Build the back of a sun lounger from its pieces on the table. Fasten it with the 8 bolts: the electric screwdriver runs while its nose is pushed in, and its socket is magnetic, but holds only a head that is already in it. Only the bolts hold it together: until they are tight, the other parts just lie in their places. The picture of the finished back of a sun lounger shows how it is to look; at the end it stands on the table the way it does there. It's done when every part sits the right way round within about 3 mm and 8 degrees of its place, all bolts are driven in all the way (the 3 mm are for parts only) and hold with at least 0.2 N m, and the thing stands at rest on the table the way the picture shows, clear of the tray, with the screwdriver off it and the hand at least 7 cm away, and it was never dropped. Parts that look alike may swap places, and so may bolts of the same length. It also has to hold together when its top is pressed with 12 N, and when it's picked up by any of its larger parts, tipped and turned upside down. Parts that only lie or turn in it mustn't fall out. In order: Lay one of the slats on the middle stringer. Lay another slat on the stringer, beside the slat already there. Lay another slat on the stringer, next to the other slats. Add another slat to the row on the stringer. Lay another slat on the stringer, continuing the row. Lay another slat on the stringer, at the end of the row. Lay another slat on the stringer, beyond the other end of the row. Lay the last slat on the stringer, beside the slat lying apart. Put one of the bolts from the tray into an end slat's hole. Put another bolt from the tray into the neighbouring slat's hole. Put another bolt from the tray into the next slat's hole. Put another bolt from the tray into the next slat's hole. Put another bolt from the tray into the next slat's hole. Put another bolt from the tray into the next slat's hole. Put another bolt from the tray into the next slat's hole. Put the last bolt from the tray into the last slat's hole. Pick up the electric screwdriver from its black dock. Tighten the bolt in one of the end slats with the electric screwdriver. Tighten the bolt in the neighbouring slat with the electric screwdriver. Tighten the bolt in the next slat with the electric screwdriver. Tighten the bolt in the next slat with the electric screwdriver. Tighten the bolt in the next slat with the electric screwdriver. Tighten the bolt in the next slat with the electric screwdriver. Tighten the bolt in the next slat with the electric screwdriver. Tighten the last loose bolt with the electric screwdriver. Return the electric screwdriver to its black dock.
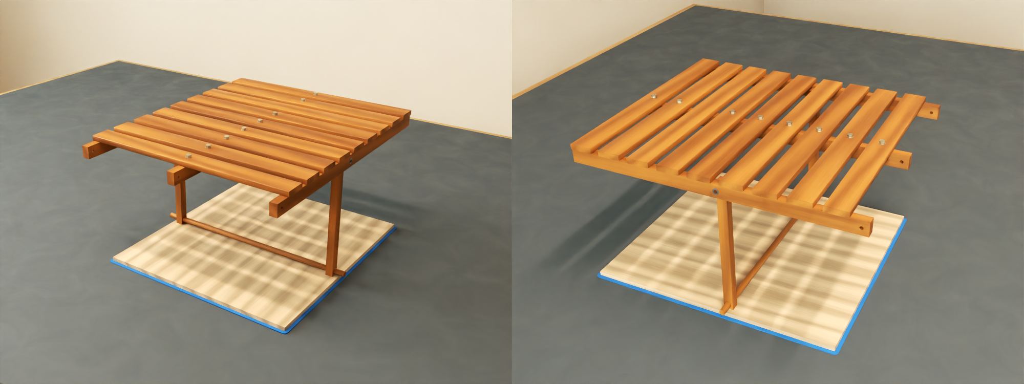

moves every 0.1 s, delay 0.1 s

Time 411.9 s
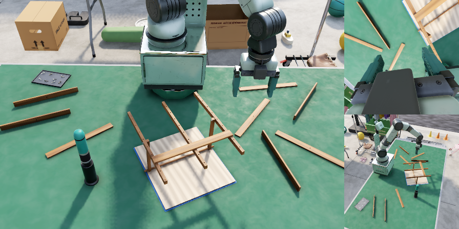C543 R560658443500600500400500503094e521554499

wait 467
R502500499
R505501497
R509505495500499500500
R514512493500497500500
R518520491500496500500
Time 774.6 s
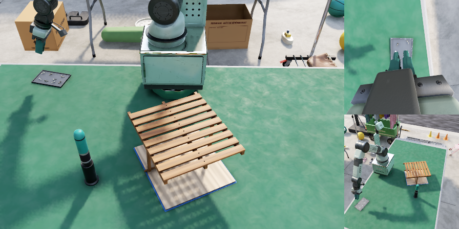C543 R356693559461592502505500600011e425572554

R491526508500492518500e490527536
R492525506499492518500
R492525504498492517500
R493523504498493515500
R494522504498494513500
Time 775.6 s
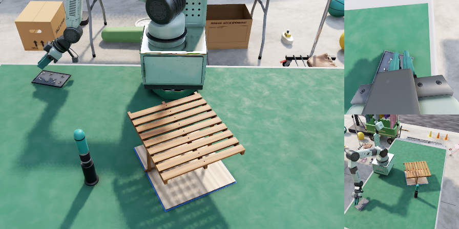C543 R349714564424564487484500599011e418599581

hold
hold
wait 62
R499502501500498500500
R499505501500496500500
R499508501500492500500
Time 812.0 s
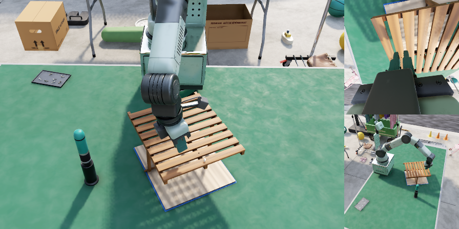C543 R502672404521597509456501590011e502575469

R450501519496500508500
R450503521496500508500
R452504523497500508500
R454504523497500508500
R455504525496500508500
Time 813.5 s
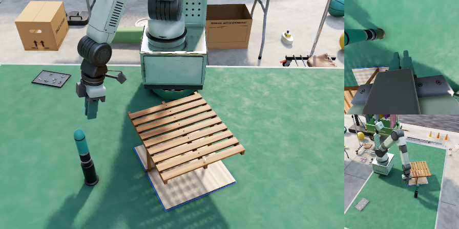C543 R429682448478597487449500586011e475559488

R464512537496495507500
R466512536495494507500
R467513537495494508500
R467514540495495508500
R468514542495495507500
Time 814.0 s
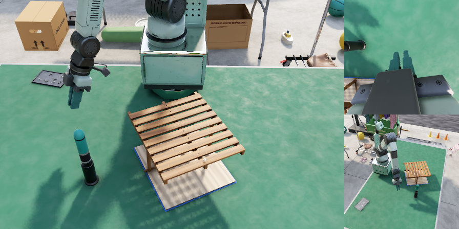C543 R411688467467591476440500580011e452560502

R469514545495494506500
R470513546494494506500
R474513546494495507500
R476514546494495507500
R477515546494495506500
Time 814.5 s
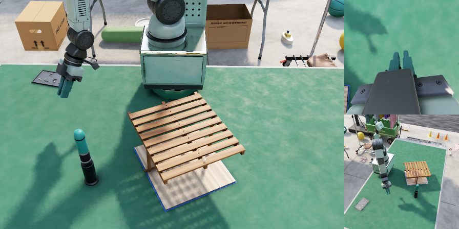C543 R396695488460585465433500575011e434565520

R476516546494495506500
R477516548494495506500e476525559
R479514546494494506500
R480513546494494506500
R482514546493494506500
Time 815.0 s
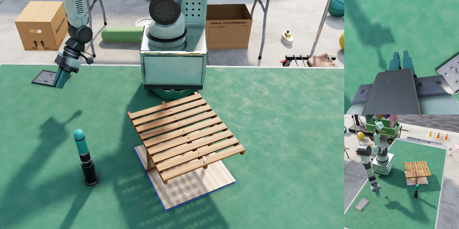C543 R383703515455574450425500567011e419580554

R484514546494495505500
R485515546495496505500
R486515543496496504500
R488514539496497502500
R491511529
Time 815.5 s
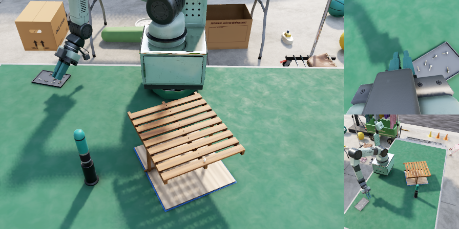C543 R376710536454566440421500561011e418592573

R494508520499500501500
R496505510500500501500
R499502504
hold
hold
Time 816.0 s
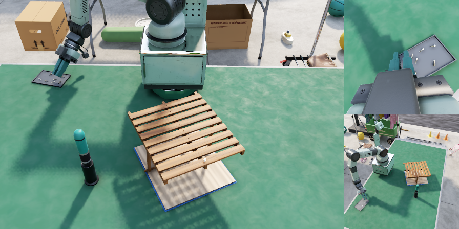C543 R373714545454564438420500559011e418597579

hold
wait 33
R500502500
R500505500
R500509500500499500500
R500512500
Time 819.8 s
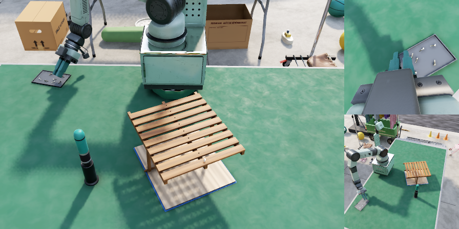C543 R373715545454564438420500560011e417598579

R500513500500499500500
R499512500500499500500
R499509500
R500507500
R500504500
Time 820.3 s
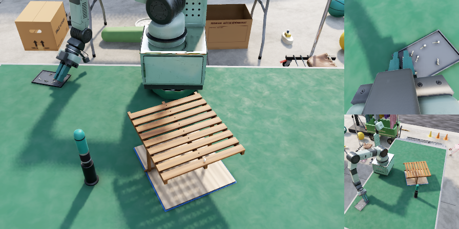C543 R373721545455564437419500558011e415603580

R501503500
hold
hold
R500500501500500500489
hold
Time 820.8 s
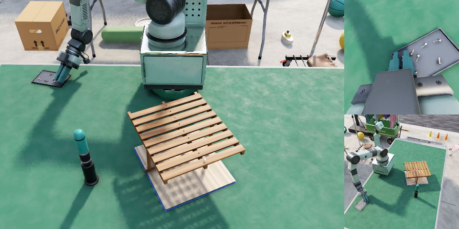C543 R373722545455564438419500558011e415605580

hold
hold
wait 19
R500498499
R501494498
R502489493
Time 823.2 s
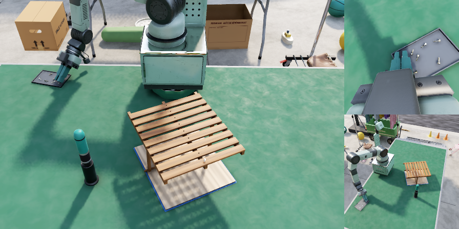C543 R373722545455564438419500558006e415604580

R504484487501500499500
R507480476502500499500
R510478467503500498500e504472481
R515478460504500497500
R519481456506499495500
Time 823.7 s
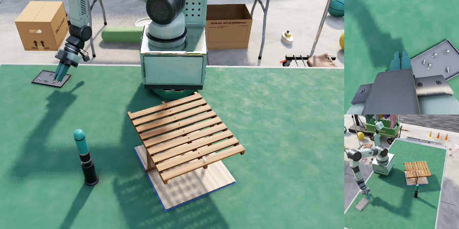C543 R376712534456567440419500559006e417594574

R521482453507499495500
R521482454507500495500
R522481454507500494500
R522483456507500494500
R523483455508500495500
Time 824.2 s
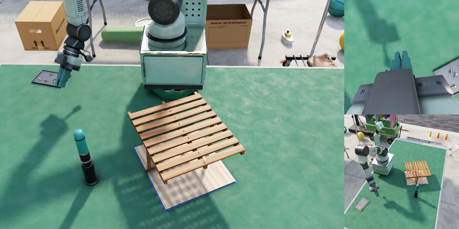C543 R389702508464579450419500558006e421575547

R524484454508500495500
R525484454507500494500
R527485456507500494500
R530485456507502494500
R532485458508504495500
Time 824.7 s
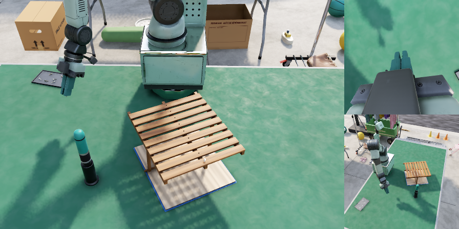C543 R403694485472588462419500559006e435563522

R532486459507507494500
R530487461507509494500
R531488460507512494500
R532487460507513494500
R535487461506515493500
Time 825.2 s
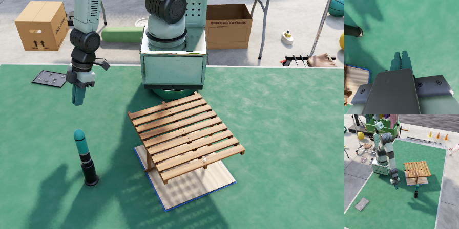C543 R418687466476594476430500571006e453558504

R538486462506515493500
R540487462505516492500
R540488464505516492500
R540488467505515492500
R543487468504515492500
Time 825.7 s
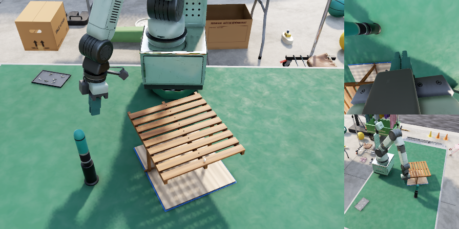C543 R440680445486599493455500589006e479557488

R542488471503515492500
R542489472503516491500
R543490472503516491500
R544491471502515491500
R547494472501515491500
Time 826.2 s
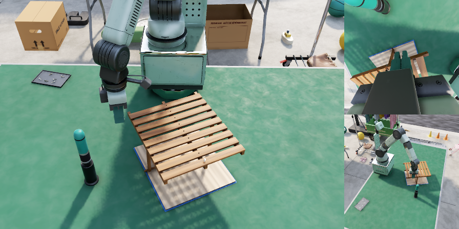C543 R461674431499600500480500598006e488559484

R550496474500516490500
R550497477500516490500
R549498479500516490500
R548499480499515491500
R549500480498515491500
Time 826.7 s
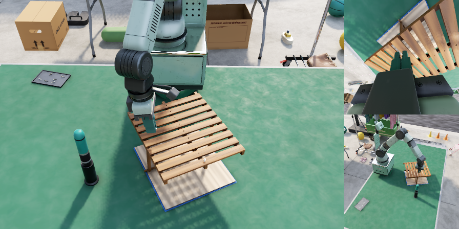C543 R486672419516599499509500600006e495563480

R548504480498514491500
R546509480498514492500
R540513484498511494500
R532515487498507496500
R520513492499504498500
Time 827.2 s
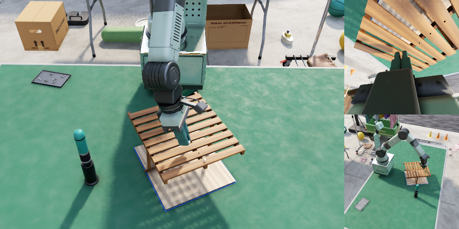C543 R511677409528595490532500595006e502568475

R513510496
R506506498
hold
hold
hold
hold
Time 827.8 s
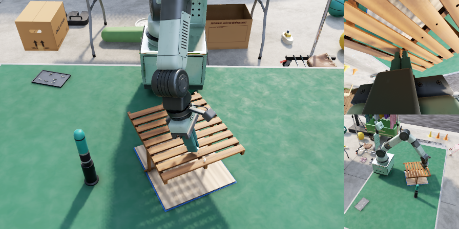C543 R515680408529595490534500594006e504569474

R500500500
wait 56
R502501500
R503502500500500501500
R504502499
R504502499500500501500
R503502500500500501500
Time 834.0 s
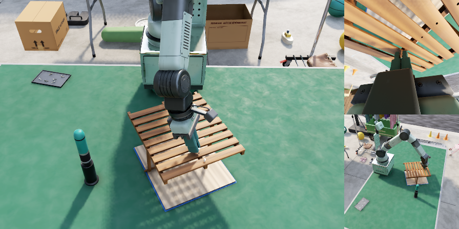C543 R516681408528596490534500594006e505570474

R502502500
R501502500
R500502499
R500502499
R500502500
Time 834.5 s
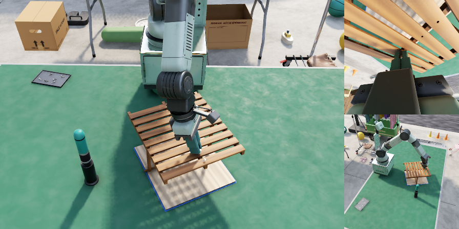C543 R516682408527596490534501594006e506571473

hold
R499502501
R500502501501500501500
hold
R500501500
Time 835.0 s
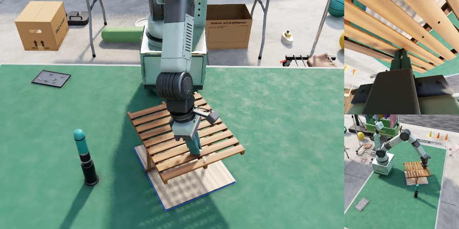C543 R516682408527596490534501594006e506571473

hold
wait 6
R500500500500500500514
R500500500500500500505
hold
hold
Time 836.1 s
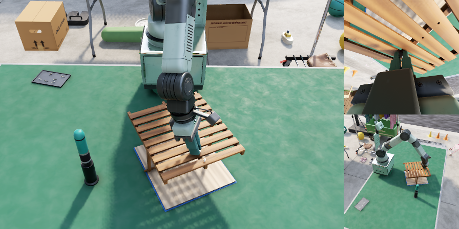C543 R516683408526596490534500594015e506571473

hold
hold
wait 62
R500498500
R500496500
R496491501
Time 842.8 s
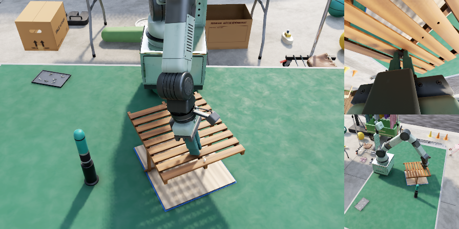C543 R516682408526596490534500594011e506571473

R490485502
R481481504500499501500
R471482507501498502500
R460485510502497504500
R452490512502496506500
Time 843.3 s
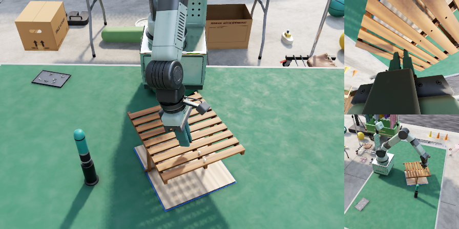C543 R504674410524597492531501595011e502565478

R448494514502495507500
R446497516502494507500
R449500517503494507500
R448504518503494508500
R450507518502494509500
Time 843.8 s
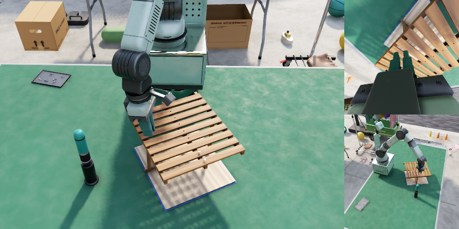C543 R480672418513599497522500597011e496563479

R452509520501494509500
R451509523501494508500
R452507524501494508500
R452507526502494509500
R453508528501494509500
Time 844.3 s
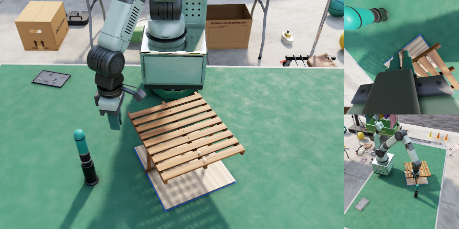C543 R451677430496600500510501599011e488563480

R454509528501494508500
R455509528501494508500
R459509527501494508500
R459510529500494509500
R460510532500494509500
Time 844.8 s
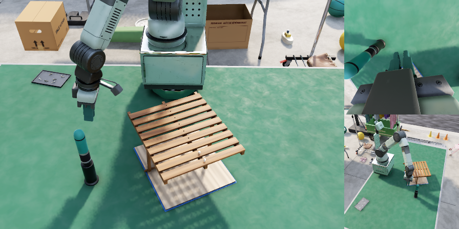C543 R429682445482598500499500600011e480563481

R459510536500494509500
R460509537499494508500
R461510539499494508500
R462511540499494508500
R463513541499494508500
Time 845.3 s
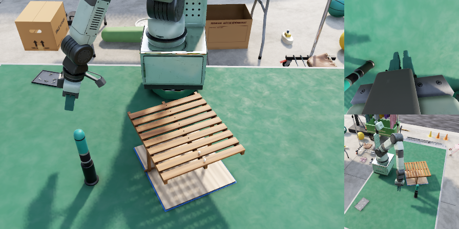C543 R409686462469595496489501599011e470563485

R465513541499495508500
R468512540499495509500
R469511541499494509500
R469511542499494508500
R470511545498494508500e463510524
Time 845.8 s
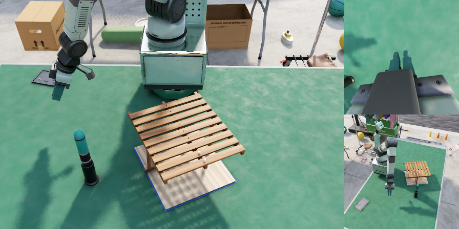C543 R390693486455589490478500597011e448566495

R473510545498494508500
R475510545498494508500
R474510547498494508500
R475511548497494508500
R476513550497494508500
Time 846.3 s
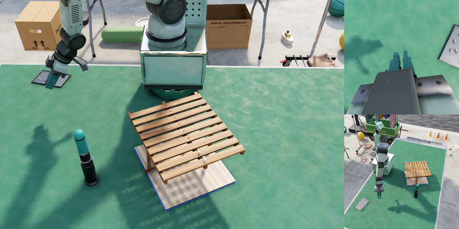C543 R376699510444581480467500594011e430573511

R479514548497494507500
R481515548497494508500
R483514546497494508500
R484514550497494508500
R486512549496495507500
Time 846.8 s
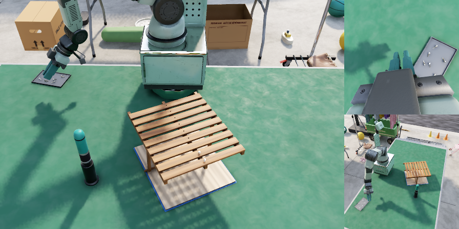C543 R367706533437572471458500591011e417584527

R487512550497495506500
R488513544497496505500
R489515541498497504500
R492513532499498502500
R494509523
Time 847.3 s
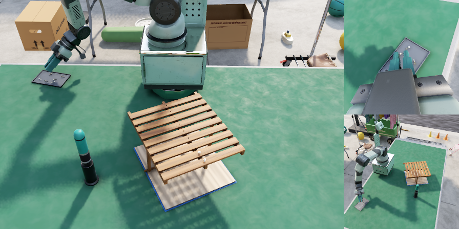C543 R360713556434565462451500587011e409598549

R496505513
R498502505
hold
hold
hold
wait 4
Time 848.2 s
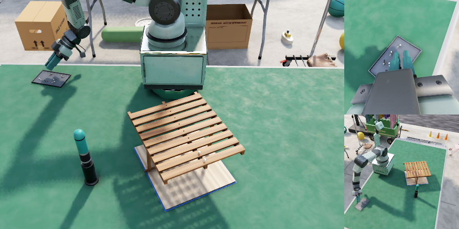C543 R359714561434564462450500587011e408601553

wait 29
R500502501500499500500
R499504502500498500500
R498508502500496500500
R498511501500494501500
R499513500500494500500
R499511500500495500500
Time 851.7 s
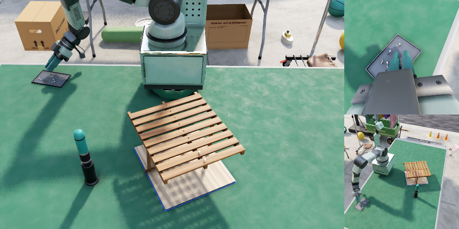C543 R358718561436564458446500584011e407605555

R499509501
R500507501
R500504500
hold
R500501500
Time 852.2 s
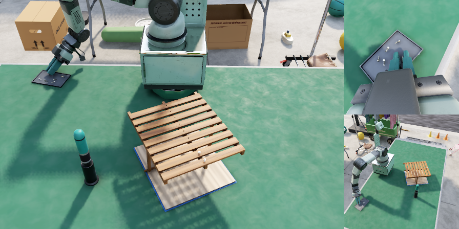C543 R358722561438564455442500581011e406610557

R500501500500500500489
hold
hold
hold
hold
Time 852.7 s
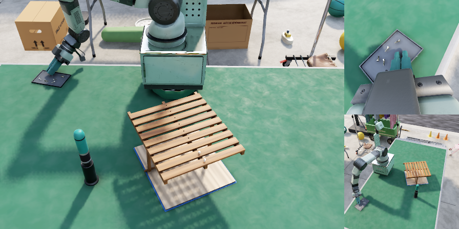C543 R358722562437564456442500581006e406610557

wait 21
R500499499
R500496499
R501492496
R503487491
R506483482501501499500
R511480471502502497500
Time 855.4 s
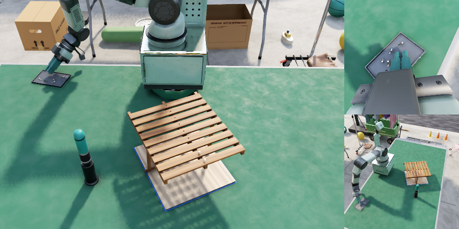C543 R359718559437564456442500581006e407607555

R514479461502504496500
R516480455503506494500
R518483452504506493500
R520486449504507492500
R522488449504507492500
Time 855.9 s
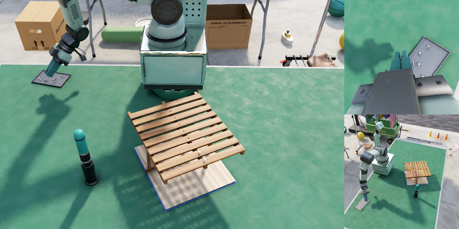C543 R368708534441573466451500587006e414587532

R523487449505507492500
R523486450504508492500
R525485452504508491500
R526485455504508491500
R528484456503508491500
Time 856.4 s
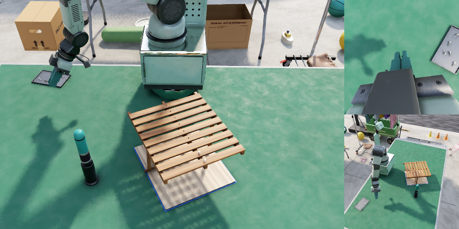C543 R380701511448583479462500593006e427575514

R530484457503507491500
R530484457503507491500
R530484457502508491500
R532483456502508491500
R534484458502507491500
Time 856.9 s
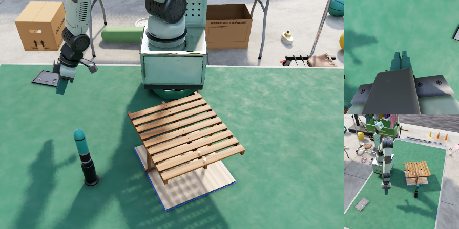C543 R396693489460591490476501597006e447564499

R536485460502507491500
R538487462502508491500
R539488463501508491500
R541488463501508491500
R540488465501507491500
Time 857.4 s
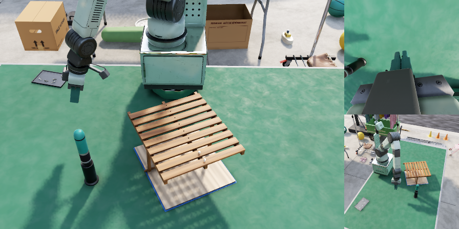C543 R416685468474597497490500599006e467559491

R540488466500507491500e517496498
R542487468500508490500
R544487469500508490500
R544489471499507491500
R545490471499507491500
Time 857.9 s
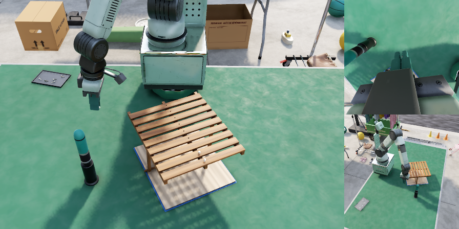C543 R438679451490600500504500600006e478557489

R547490472499508490500
R547490475499508490500
R549489477498507491500
R552489478498507491500
R552491480498508491500
